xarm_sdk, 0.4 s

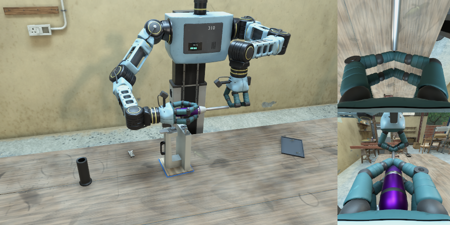R 519 -164 275, 2 100 2, 100 -2 0, 0, tips 20 -6 129, 19 5 131, -19 9 129, -19 -10 130. L 520 -1 268, 0 3 -100, -100 -2 0, 0, tips 19 5 108, 19 -4 108, -19 -5 108, -19 5 108. Base. Camera 1327 -441 709, -87 19 -46, 22 98 0
right.set_servo_cartesian([518.5, -164.2, 274.5, -6.1, -88.6, -85.0])
right.set_gripper_position(0)
right.move_thumb(19.9, -6.3, 129.3)
right.move_index(18.6, 4.9, 130.7)
right.move_middle(-18.6, 9.4, 129.3)
right.move_ring(-18.6, -10.1, 129.9)
left.set_servo_cartesian([519.6, -0.9, 267.6, -179.9, 1.5, -89.1])
left.set_gripper_position(0)
left.move_thumb(18.6, 4.7, 108.4)
left.move_index(18.6, -4.4, 108.4)
left.move_middle(-18.6, -5.2, 108.4)
left.move_ring(-18.6, 5.1, 108.4)
base.move(0.0, 0.0, 0.0)

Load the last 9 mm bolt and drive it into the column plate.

right.set_servo_cartesian([517.6, -156.1, 275.6, -5.3, -88.7, -85.9])
right.move_thumb(18.8, 1.4, 125.9)
right.move_index(18.6, -10.2, 122.6)
right.move_middle(-18.6, -2.4, 124.5)
right.move_ring(-18.6, 3.0, 124.2)
left.set_servo_cartesian([519.4, -1.4, 267.8, -179.9, 1.4, -89.1])
left.move_thumb(18.6, -2.1, 102.5)
left.move_index(18.6, 6.6, 98.4)
left.move_middle(-18.6, 5.2, 100.0)
left.move_ring(-18.6, -5.2, 100.0)
